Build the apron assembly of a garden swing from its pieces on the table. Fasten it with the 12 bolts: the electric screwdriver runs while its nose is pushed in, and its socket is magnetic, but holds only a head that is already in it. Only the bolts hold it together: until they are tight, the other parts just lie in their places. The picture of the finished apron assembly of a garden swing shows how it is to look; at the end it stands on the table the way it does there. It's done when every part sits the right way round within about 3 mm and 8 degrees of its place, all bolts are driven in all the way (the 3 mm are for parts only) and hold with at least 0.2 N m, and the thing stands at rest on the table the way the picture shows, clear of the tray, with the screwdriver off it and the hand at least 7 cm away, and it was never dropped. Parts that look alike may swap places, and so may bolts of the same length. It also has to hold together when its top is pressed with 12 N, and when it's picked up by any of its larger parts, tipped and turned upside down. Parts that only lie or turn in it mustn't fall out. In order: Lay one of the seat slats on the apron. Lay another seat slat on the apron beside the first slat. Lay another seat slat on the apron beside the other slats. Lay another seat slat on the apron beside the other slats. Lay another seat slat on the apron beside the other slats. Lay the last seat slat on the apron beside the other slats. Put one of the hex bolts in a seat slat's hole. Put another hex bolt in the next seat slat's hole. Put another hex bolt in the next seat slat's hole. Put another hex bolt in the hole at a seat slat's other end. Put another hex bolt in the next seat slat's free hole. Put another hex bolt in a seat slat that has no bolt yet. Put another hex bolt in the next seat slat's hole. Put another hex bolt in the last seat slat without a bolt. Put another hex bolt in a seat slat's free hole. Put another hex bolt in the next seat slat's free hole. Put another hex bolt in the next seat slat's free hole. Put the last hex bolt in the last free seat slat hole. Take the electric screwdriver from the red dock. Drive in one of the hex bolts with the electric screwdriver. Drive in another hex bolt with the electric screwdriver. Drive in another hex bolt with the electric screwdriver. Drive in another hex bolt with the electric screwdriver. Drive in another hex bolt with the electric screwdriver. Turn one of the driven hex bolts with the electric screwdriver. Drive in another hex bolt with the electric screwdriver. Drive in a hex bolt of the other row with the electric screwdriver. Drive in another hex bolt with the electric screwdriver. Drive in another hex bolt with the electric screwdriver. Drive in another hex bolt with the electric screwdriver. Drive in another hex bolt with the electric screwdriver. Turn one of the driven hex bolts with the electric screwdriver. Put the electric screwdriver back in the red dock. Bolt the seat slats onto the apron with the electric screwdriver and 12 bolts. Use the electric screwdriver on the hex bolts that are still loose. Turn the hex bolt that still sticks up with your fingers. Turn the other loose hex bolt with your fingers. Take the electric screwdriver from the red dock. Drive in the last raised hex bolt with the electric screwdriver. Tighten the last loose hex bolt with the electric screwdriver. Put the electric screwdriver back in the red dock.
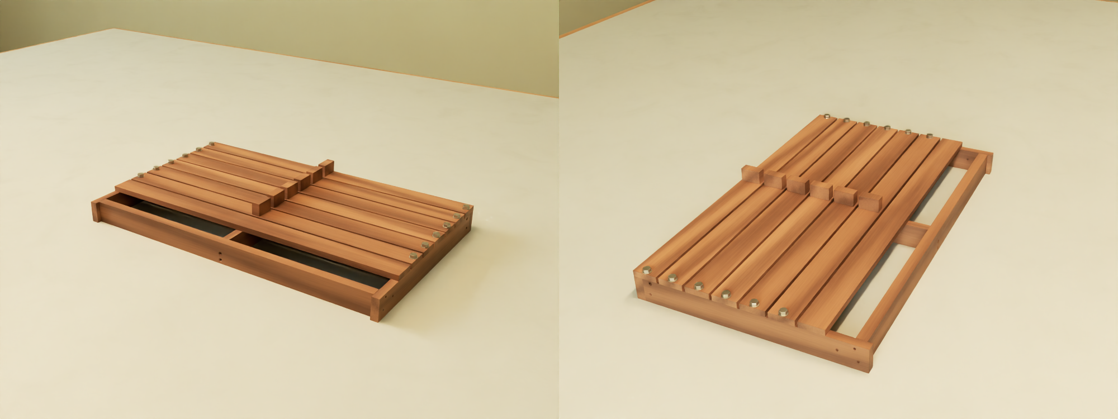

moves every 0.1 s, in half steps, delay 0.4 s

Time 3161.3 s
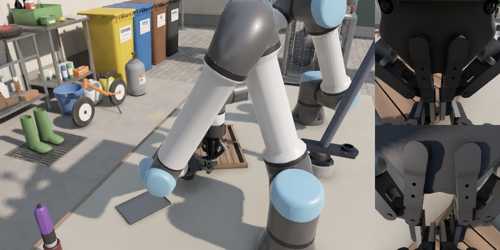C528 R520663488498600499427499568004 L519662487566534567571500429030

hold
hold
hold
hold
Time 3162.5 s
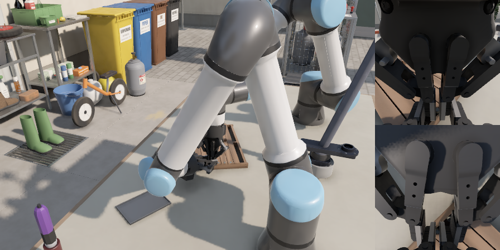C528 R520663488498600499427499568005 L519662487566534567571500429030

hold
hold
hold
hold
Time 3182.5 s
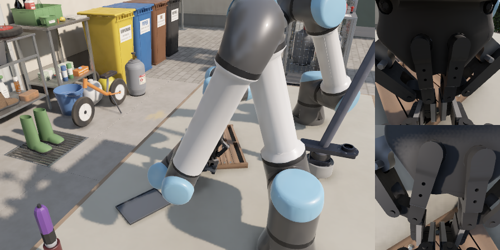C528 R520663488499600499413499549005 L519662487556534576581500441032

hold
L497500499500502500500
L497500499500498500500
L497500499500496500500
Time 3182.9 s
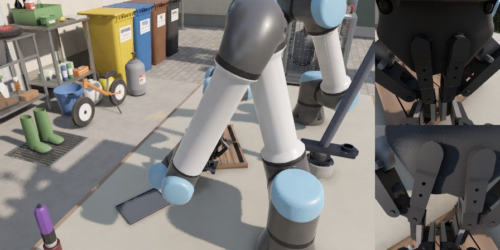C528 R520663488499600499413499549005 L519662487556534576581500441032

L497500499500496500500
L497500499500494500500
L497500499500494500500
hold
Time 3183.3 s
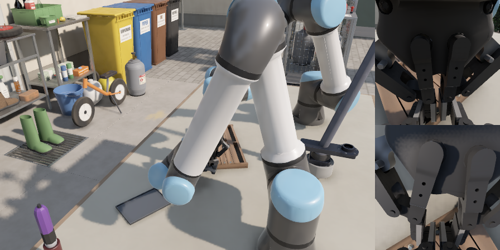C528 R520663488499600499412499548005 L519662487555534577581500442032

L497500499500498500500
hold
hold
hold
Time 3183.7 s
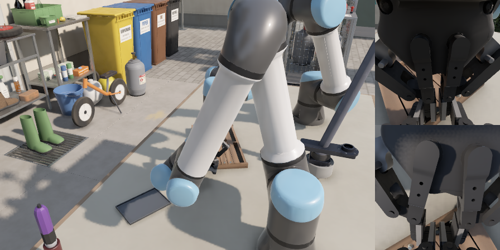C528 R520663488499600499412499548005 L519662487552534578583500444031

hold
hold
hold
hold
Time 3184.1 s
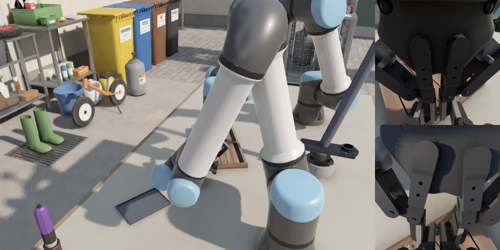C528 R520663488498600499412499548005 L519662487552534578583501445031

hold
hold
R506542506501498497500
hold
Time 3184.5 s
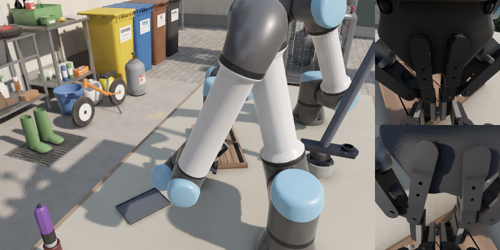C528 R520663488498600499412499548005 L519662487552534579583500445031

hold
L498500501500500500500
hold
R507540505
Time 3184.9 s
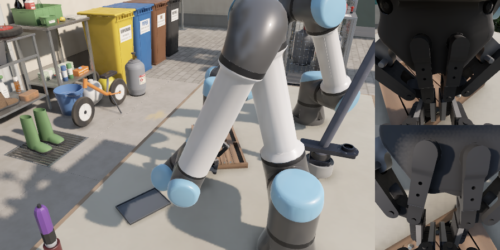C528 R520663488499600499412499548005 L519662487552534579583500445031

hold
hold
R507542505
hold
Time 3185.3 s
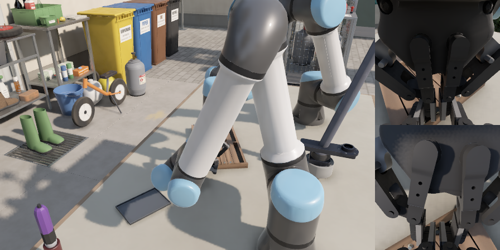C528 R520663488499600499412499548005 L519662487552534579583500445031

hold
hold
R507542505502496499500
hold
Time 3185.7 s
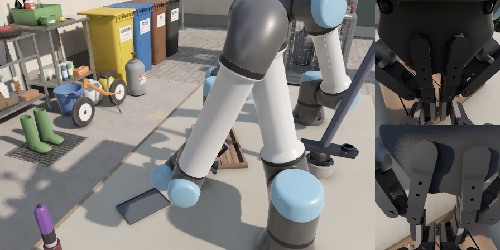C528 R520663488499600499412499548005 L519662487552534579583500445031

hold
hold
hold
hold
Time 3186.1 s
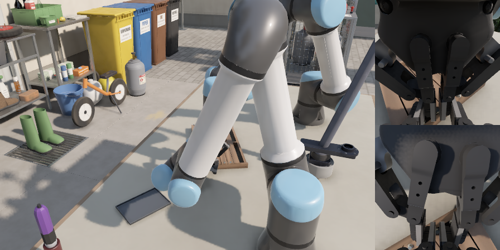C528 R520663488498600499412499547005 L519662487551534579584500445031

hold
hold
hold
hold
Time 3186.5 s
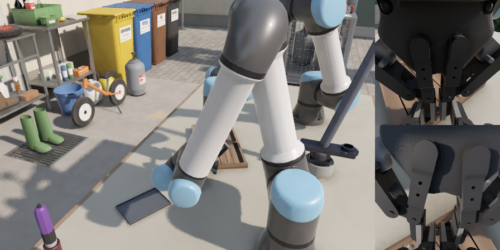C528 R520663488498600499412499547005 L519662487551534579584500445031

hold
hold
hold
hold
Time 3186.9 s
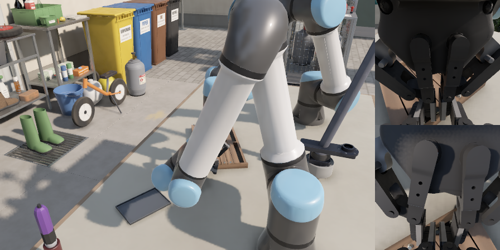C528 R520663488498600499412499547005 L519662487551534579584500445031

hold
R507540505501496497500
hold
R507542505
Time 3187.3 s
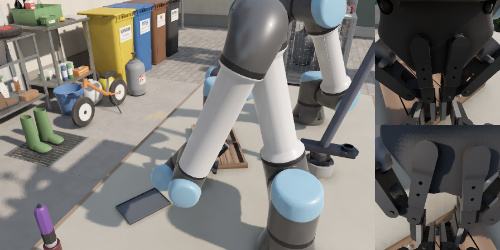C528 R520663488498600499412499547005 L519662487551534579584500445031

hold
R507542505502496499500
hold
hold
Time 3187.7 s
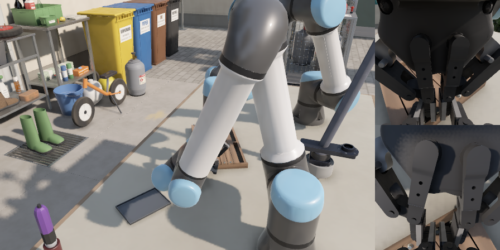C528 R520663488499600499412499547005 L519662487551534579584500445031

hold
hold
hold
hold
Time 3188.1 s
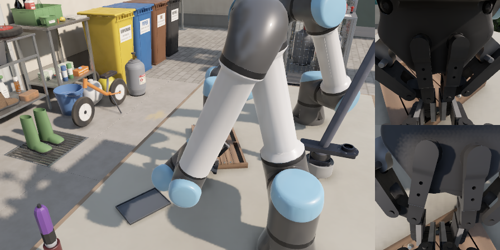C528 R520663488498600499411499546005 L519662487551534579584500446031

hold
hold
R507542505504496498500
hold
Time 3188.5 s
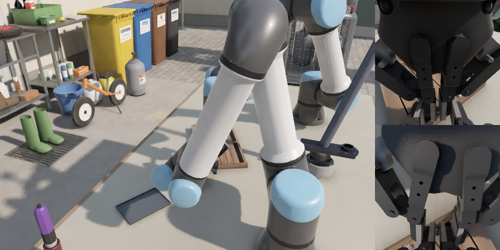C528 R520663488498600499411499546005 L519662487551534579584500446031

hold
hold
hold
hold
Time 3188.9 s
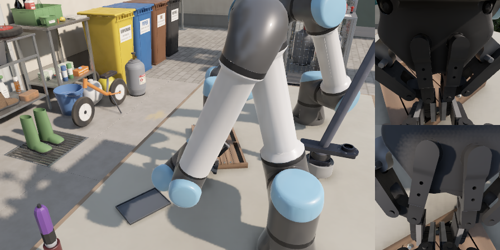C528 R520663488498600499411499546005 L519662487551534579584501446031

hold
R507542505501496497500
hold
hold
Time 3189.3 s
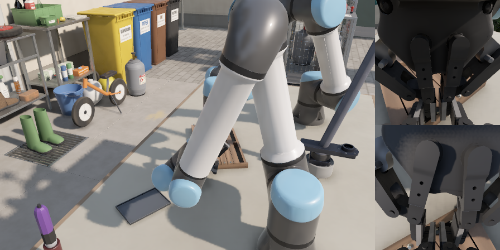C528 R520663488498600499411499546005 L519662487551534579584501446031

hold
hold
R507542505502496499500
hold
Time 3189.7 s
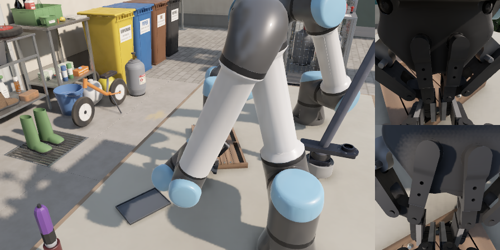C528 R520663488499600499411499546005 L519662487551534579584500446031

hold
hold
hold
R507542505504494498500
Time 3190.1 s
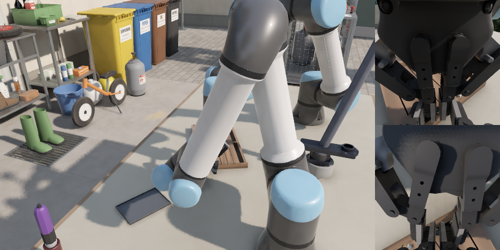C528 R520663488498600499411499546005 L519662487551534579584500446031

hold
hold
R507540505
hold
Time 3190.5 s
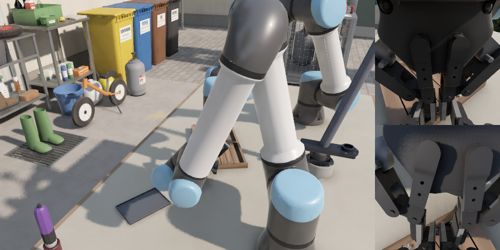C528 R520663488498600499411499545005 L519662487551533579584501446032

hold
hold
R507542505
hold
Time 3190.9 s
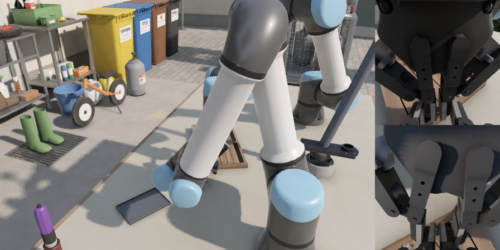C528 R520663488498600499411499545005 L519662487551534579584501446032

hold
R507540505
hold
hold
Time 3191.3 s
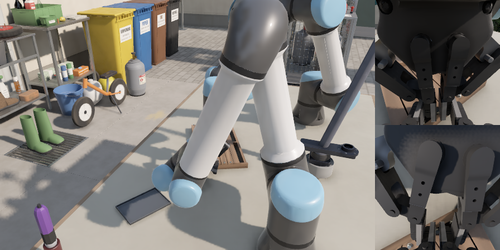C528 R520663488498600499410499545005 L519662487551534579584501446032

hold
R507540505502496499500
hold
hold
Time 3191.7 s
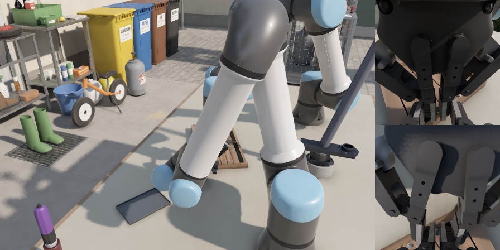C528 R520663488499600499410499544005 L519662487551534579584500446032

hold
hold
hold
hold
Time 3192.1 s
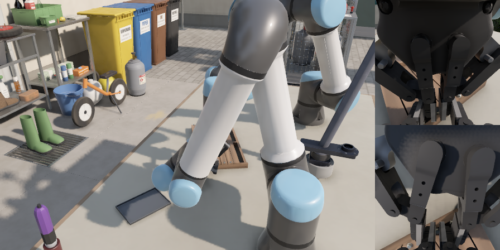C528 R520663488498600499410499544005 L519662487551534579584501446032

hold
hold
hold
hold
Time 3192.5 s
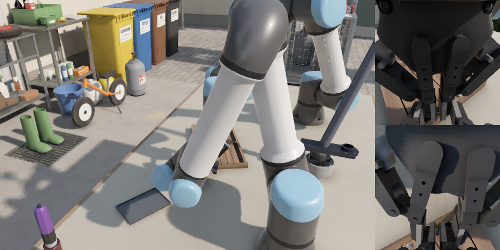C528 R520663488498600499410499544005 L519662487551534579584501446032

hold
hold
R507542505
hold
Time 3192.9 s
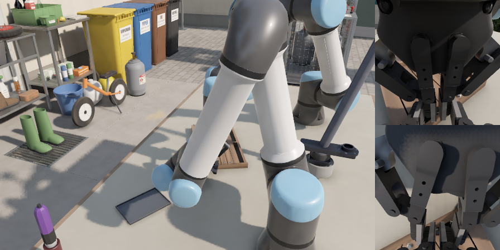C528 R520663488498600499410499544005 L519662487551534579584500446032

hold
hold
hold
hold
